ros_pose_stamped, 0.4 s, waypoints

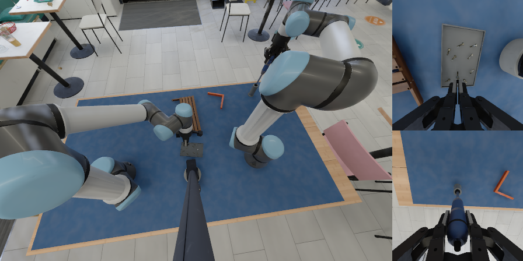R 563 -546 313, 0 0 -100, -5 100 0, 30. L 189 16 71, -21 5 -98, -97 10 21, 2. Camera -99 -8 843, 43 -6 -90, -13 -99 0
right_pose: {position: {x: 0.5632, y: -0.5464, z: 0.3131}, orientation: {x: 0.024, y: -1.000, z: 0.000, w: 0.001}}
right_gripper: {position: 0.0301}
left_pose: {position: {x: 0.1888, y: 0.0160, z: 0.0705}, orientation: {x: 0.664, y: -0.740, z: -0.087, w: 0.061}}
left_gripper: {position: 0.0018}

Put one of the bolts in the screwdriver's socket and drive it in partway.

right_pose: {position: {x: 0.5411, y: -0.4966, z: 0.3513}, orientation: {x: 0.024, y: -1.000, z: 0.000, w: 0.002}}
right_gripper: {position: 0.0001}
left_pose: {position: {x: 0.2185, y: 0.0303, z: 0.0715}, orientation: {x: 0.579, y: -0.791, z: -0.097, w: 0.173}}
left_gripper: {position: 0.0000}
